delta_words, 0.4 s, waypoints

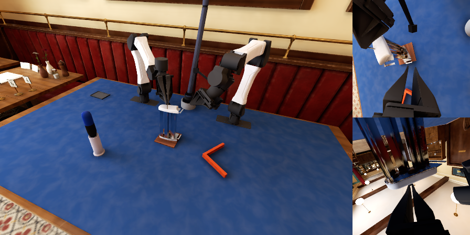R -25 345 593, 17 -2 -99, 98 -6 17, 5. L 92 370 640, -53 85 5, 69 40 60, 15. Camera 560, 2 58 81, 100 -4 0

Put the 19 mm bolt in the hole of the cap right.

R down 2 tipaway 1 close 4 L right 0 tipaway 0
